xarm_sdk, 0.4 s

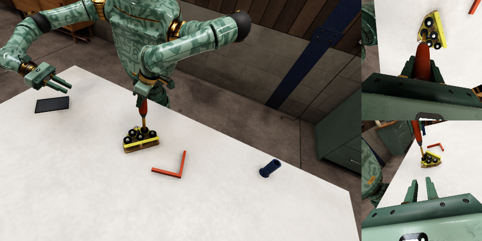R 534 -75 197, -28 86 -42, 95 30 -2, 22. L 444 243 225, 5 -23 -97, 98 18 1, 36. Base. Camera 851 552 711, -63 -20 -75, -44 88 14
right.set_servo_cartesian([533.8, -74.7, 197.5, -177.3, -64.8, 105.2])
right.set_gripper_position(166)
left.set_servo_cartesian([443.8, 243.5, 224.7, 179.6, 13.4, 100.1])
left.set_gripper_position(280)
base.move(0.0, 0.0, 0.0)

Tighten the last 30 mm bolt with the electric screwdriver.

right.set_servo_cartesian([533.8, -74.8, 197.8, -177.3, -64.8, 105.2])
left.set_servo_cartesian([443.5, 244.0, 219.8, 179.6, 13.1, 100.1])
left.set_gripper_position(207)
